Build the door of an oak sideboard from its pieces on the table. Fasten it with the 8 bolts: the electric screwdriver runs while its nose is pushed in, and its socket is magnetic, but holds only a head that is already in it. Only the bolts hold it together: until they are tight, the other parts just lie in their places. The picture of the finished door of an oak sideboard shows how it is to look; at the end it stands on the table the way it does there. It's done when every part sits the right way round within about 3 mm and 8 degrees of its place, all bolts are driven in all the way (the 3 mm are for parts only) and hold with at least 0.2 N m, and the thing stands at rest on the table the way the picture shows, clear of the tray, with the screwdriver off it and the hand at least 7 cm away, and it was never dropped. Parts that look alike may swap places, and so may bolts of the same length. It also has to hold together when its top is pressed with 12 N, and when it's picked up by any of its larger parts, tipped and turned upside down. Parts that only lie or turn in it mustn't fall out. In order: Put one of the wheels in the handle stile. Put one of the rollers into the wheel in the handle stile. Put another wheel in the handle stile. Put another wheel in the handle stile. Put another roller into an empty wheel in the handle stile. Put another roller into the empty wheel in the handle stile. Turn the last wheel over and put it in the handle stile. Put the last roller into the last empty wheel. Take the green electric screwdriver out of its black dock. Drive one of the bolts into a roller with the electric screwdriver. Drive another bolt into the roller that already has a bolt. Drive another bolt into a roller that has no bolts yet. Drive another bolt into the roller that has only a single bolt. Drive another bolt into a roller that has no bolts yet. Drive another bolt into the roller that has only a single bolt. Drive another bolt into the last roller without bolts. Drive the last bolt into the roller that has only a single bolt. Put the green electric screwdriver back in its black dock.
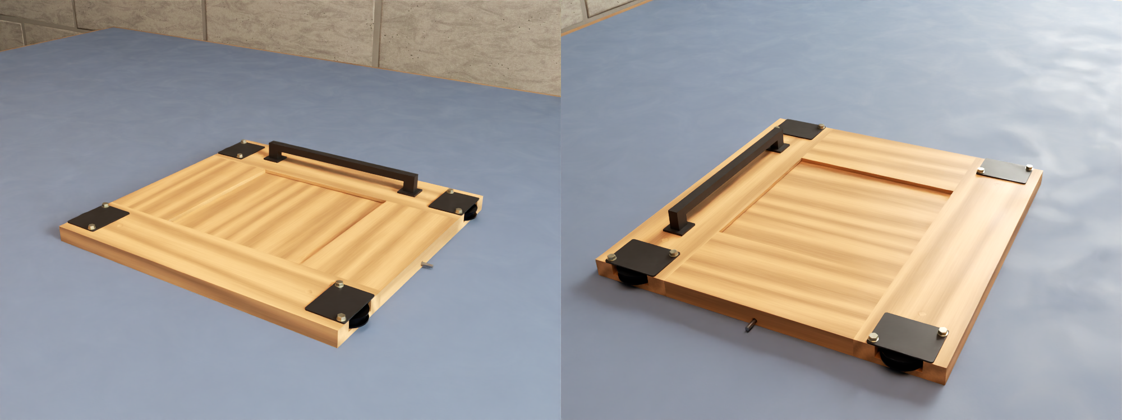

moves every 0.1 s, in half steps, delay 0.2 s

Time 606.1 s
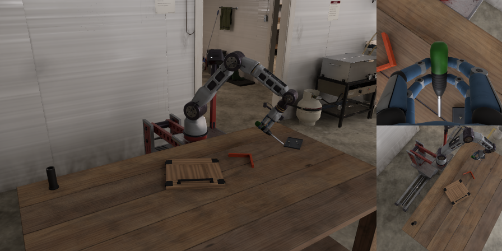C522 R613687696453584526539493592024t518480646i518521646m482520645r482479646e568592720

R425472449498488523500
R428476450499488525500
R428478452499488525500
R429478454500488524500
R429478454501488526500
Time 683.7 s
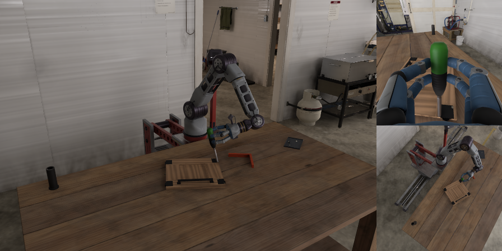C522 R532677639405526482481499598024t518480646i518521646m482520646r482480645e549591701

R479496497502500486500i501457474m501459476r501540478
R485490496503500492500i501457474m501459475r501540478
R487486495502500495500i501457474m501459475r501540477
R487482495i501457474m501459475r501540477
R488480499i501457474m501459475r501540477
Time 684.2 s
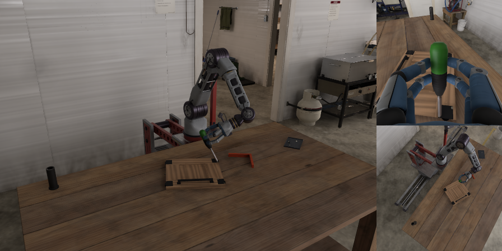C522 R524678638413546484481499598024t518480646i518520646m482520646r482480646e540585706

R494486501i501457474m501459476r501540478
Ri501457474m501459476r501540478
Ri501457474m501459475r501540477
Ri501457474m501459475r501540477
Ri501457474m501459475r501540477
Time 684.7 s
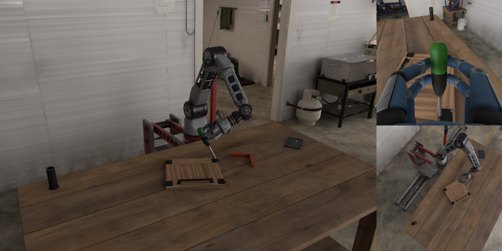C522 R521675637413547484481498598024t518480646i518520646m482520646r482480646e538583708

Ri501457474m501459476r501540478
Ri501457474m501459476r501540478
Ri501457474m501459475r501540477
Ri501457474m501459475r501540477
Ri501457474m501459475r501540477
Ri501457474m501459476r501540478
Ri501457474m501459476r501540478
Ri501457474m501459475r501540477
Ri501457474m501459475r501540477
Ri501457474m501459475r501540477
Ri501457474m501459475r501540477
Ri501457474m501459475r501540477
Ri501457474m501459476r501540478
Ri501457474m501459476r501540478
Ri501457474m501459475r501540477
Ri501457474m501459475r501540477
Ri501457474m501459475r501540477
Ri501457474m501459475r501540477
Ri501457474m501459475r501540477
Ri501457474m501459475r501540477
Ri501457474m501459475r501540477
Ri501457474m501459475r501540477
Ri501457474m501459475r501540477
Ri501457474m501459475r501540477
Ri501457474m501459475r501540477
Ri501457474m501459475r501540477
Ri501457474m501459475r501540477
Ri501457474m501459475r501540477
Ri501457474m501459475r501540477
Ri501457474m501459475r501540477
Ri501457474m501459475r501540477
Ri501457474m501459475r501540477
Ri501457474m501459475r501540477
Ri501457474m501459475r501540477
Ri501457474m501459475r501540477
Ri501457474m501459475r501540477
Ri501457474m501459475r501540477
Ri501457474m501459475r501540477
Ri501457474m501459475r501540477
Ri501457474m501459475r501540477
Ri501457474m501459475r501540477
Ri501457474m501459475r501540477
Rr501540477
Rr501540477
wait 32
R504496503
R512492512501502497500
R525490524500504496500
R540492538497508495500
R555496551497510493500
R567496561496512491500
